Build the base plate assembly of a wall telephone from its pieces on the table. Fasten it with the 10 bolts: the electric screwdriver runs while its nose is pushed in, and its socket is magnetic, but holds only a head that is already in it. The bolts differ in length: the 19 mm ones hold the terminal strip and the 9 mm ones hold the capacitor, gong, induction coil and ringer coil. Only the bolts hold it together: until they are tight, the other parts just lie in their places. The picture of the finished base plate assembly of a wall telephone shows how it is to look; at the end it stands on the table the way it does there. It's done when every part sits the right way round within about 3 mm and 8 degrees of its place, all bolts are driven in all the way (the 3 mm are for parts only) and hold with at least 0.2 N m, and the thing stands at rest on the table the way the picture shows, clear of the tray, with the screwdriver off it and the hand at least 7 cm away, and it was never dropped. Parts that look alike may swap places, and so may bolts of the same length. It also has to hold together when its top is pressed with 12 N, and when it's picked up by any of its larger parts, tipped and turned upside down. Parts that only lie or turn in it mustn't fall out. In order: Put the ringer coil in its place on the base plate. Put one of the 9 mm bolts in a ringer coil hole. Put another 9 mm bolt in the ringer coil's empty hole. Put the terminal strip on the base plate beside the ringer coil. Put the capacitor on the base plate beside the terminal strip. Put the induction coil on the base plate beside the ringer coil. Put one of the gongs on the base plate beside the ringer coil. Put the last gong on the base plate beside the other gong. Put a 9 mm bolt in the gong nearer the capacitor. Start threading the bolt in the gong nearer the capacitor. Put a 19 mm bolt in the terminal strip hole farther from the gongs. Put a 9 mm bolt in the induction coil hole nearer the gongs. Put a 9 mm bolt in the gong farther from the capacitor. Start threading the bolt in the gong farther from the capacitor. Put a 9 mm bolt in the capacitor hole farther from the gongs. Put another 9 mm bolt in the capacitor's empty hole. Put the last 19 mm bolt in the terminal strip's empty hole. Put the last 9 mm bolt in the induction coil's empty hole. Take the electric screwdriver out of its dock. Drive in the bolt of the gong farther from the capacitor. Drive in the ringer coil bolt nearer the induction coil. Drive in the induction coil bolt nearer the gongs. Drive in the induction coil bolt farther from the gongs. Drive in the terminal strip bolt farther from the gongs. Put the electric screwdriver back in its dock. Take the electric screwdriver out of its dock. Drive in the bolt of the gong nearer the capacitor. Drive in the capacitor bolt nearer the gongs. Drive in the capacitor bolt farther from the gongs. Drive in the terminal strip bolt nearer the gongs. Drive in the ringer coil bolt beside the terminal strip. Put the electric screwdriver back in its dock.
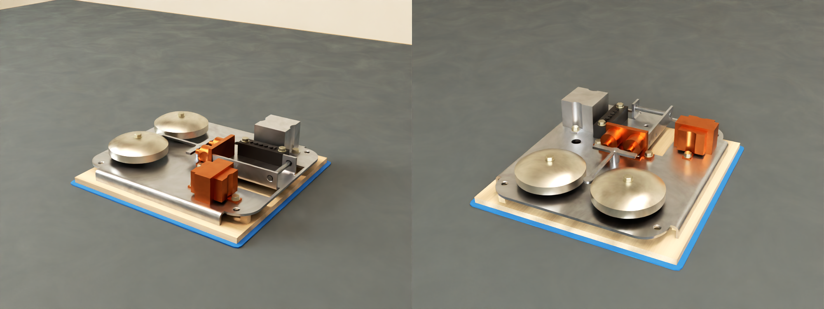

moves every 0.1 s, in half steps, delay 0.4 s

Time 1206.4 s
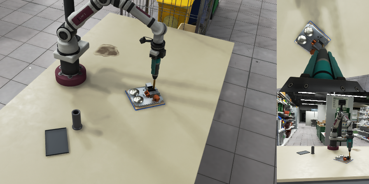C540 R538731566502600506554494584033

hold
hold
hold
R499522503
R499522503520500491500
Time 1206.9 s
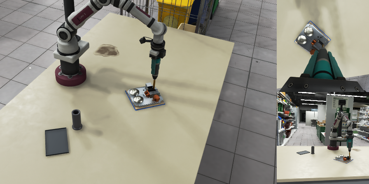C540 R538731566502600506554494584033

R499524503
R499524503522498490500
hold
R500524504
hold
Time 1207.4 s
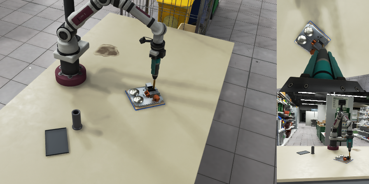C540 R538731566502600507554493584033

hold
hold
hold
hold
hold
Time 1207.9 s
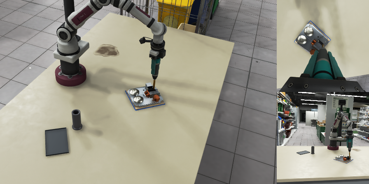C540 R538731566502600507553493584033

hold
hold
hold
hold
hold
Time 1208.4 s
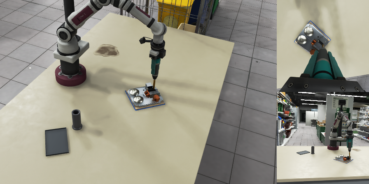C540 R538731566502600507553493584033

hold
hold
hold
hold
hold
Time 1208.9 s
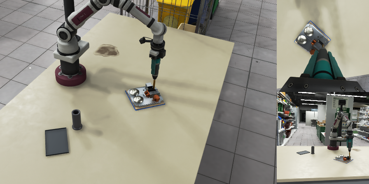C540 R538731566502600507553493584033

hold
hold
hold
R500526504
R500526504523500492500
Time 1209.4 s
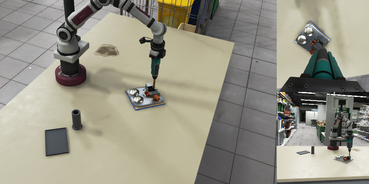C540 R538731566502600507553493584033

hold
hold
R498526505
hold
hold
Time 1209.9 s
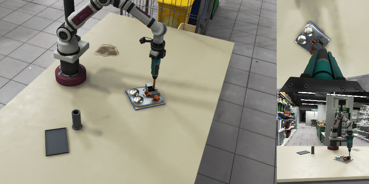C540 R538731566502600507554493584033

hold
hold
hold
hold
hold
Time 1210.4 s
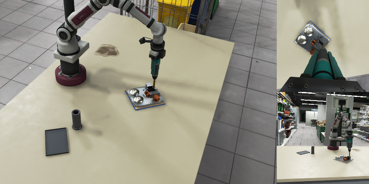C540 R538731566502600507554493584033

hold
hold
hold
hold
hold
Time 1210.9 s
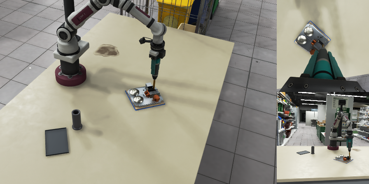C540 R538731566502600507554493584033

hold
hold
hold
hold
hold
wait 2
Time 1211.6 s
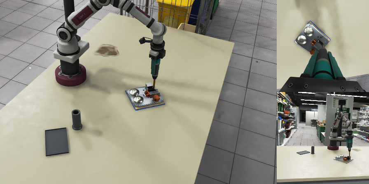C540 R538731566502600507554493584033

hold
hold
hold
hold
hold
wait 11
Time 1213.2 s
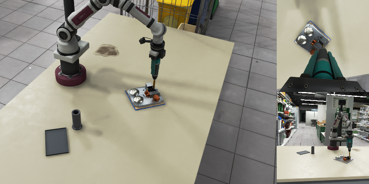C540 R538731566502600507554492584033

hold
hold
hold
hold
hold
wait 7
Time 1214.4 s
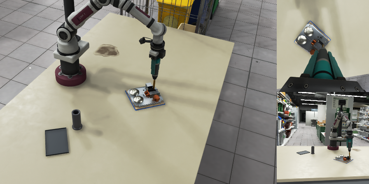C540 R538731566502600507554493584033

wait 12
R498526505
hold
R497526503
R497526503523498492500
hold
R497526503523500492500
hold
hold
hold
hold
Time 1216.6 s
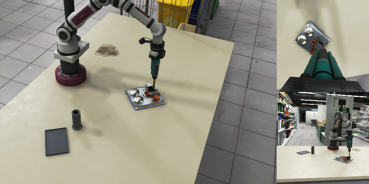C540 R538731566503600508553492584033

hold
hold
hold
hold
hold
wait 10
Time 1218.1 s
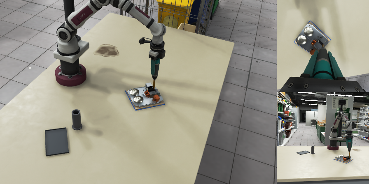C540 R538731565503600508554492584033

hold
hold
hold
hold
R498526505
hold
hold
hold
R498526505525498491500
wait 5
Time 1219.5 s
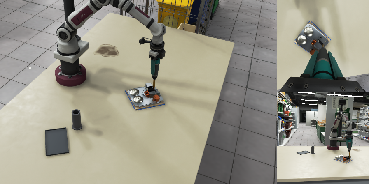C540 R538731565503600508554492584033

hold
hold
hold
hold
hold
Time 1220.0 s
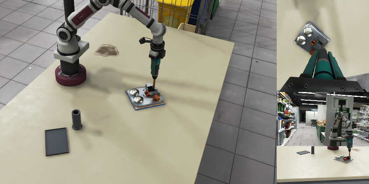C540 R538731566503600508554491583035

hold
hold
hold
R492524488
hold
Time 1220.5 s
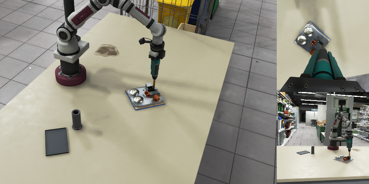C540 R538731566503600508554492584033

hold
hold
hold
hold
hold
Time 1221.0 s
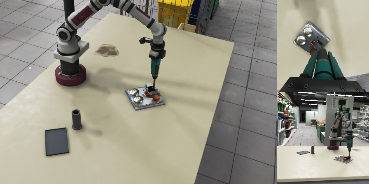C540 R538731566502600509554491584035

hold
hold
R496524502
R496524502520500491500
hold
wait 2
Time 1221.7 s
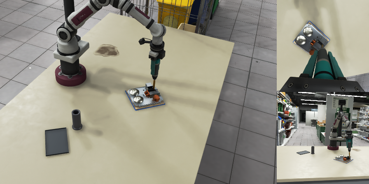C540 R538731566503599510553490584035

R496524502
hold
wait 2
R497524503522498490500
hold
hold
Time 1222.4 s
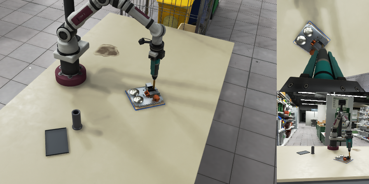C540 R538731566504599510554490584034

hold
hold
hold
hold
hold
R497524499
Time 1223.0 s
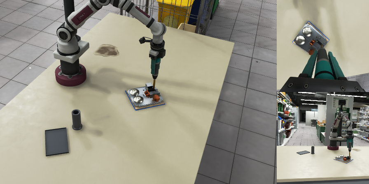C540 R538731567504600509554491584038

hold
hold
hold
hold
hold
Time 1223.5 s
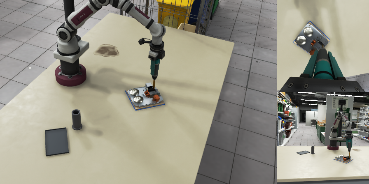C540 R538731565503599510553490584034

hold
hold
R499498498502498499500
hold
hold
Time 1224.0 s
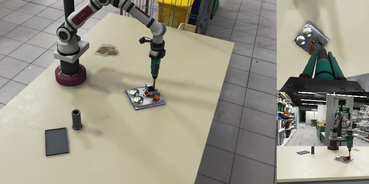C540 R538731567502600507554492584037

hold
hold
hold
hold
hold
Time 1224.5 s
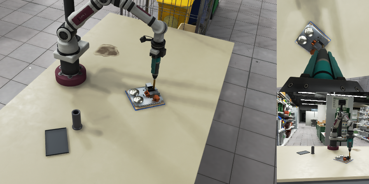C540 R538730567500600504554496584033

hold
hold
hold
hold
hold
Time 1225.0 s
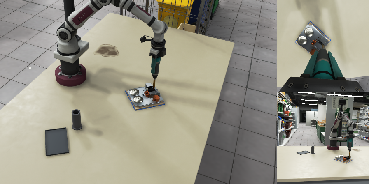C540 R538730567500600504554496584033

hold
hold
hold
hold
hold
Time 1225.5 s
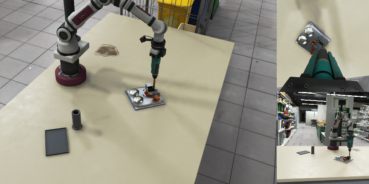C540 R538730567500600504554496584033

hold
hold
hold
hold
hold
